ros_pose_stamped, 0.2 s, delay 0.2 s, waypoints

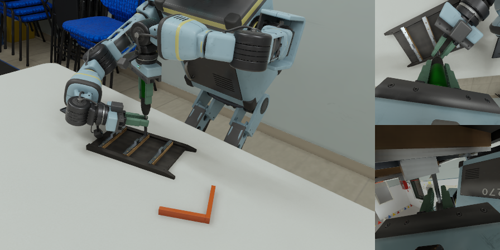R 451 28 836, -76 62 -20, -63 -77 0, 19. L 451 30 921, -1 0 -100, -33 -94 1, 31. Base. Camera 1242 784 1461, -70 -51 -50, -63 77 8
right_pose: {position: {x: 0.4510, y: 0.0278, z: 0.8363}, orientation: {x: -0.730, y: 0.261, z: 0.595, w: 0.212}}
right_gripper: {position: 0.0187}
left_pose: {position: {x: 0.4514, y: 0.0300, z: 0.9210}, orientation: {x: 0.986, y: -0.167, z: -0.005, w: 0.003}}
left_gripper: {position: 0.0308}
base: {forward: 0.0000, left: 0.0000, turn_left: 0.000}

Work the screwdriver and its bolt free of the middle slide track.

right_pose: {position: {x: 0.4504, y: 0.0271, z: 0.8361}, orientation: {x: -0.729, y: 0.260, z: 0.596, w: 0.213}}
left_pose: {position: {x: 0.4523, y: 0.0298, z: 0.9209}, orientation: {x: 0.985, y: -0.172, z: 0.002, w: 0.003}}
left_gripper: {position: 0.0000}
base: {forward: 0.0000, left: -0.0003, turn_left: 0.000}
